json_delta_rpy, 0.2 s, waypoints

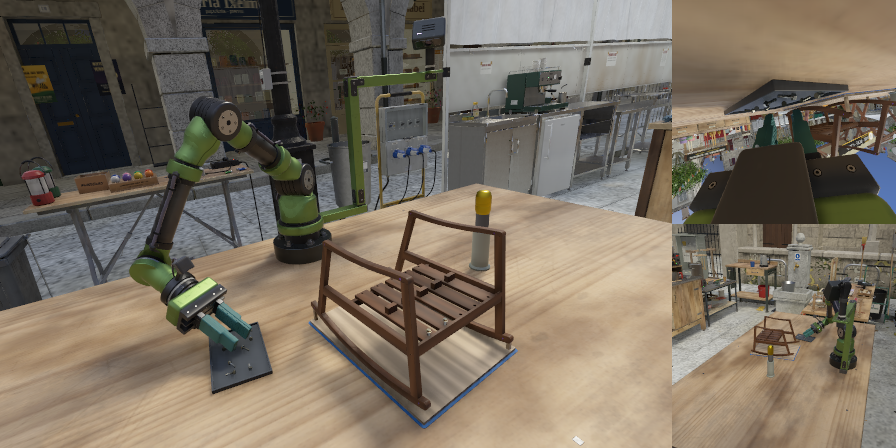R 327 -266 35, 71 50 -50, -58 81 0, 25. Camera 871 -317 416, -84 41 -35, 47 88 -9

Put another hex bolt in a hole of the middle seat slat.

{"arm": {"position": {"x": -2.0, "y": 2.1, "z": -2.0}, "rotation": {"roll": -0.3, "pitch": 0.0, "yaw": 0.1}, "grip": 0.15}}
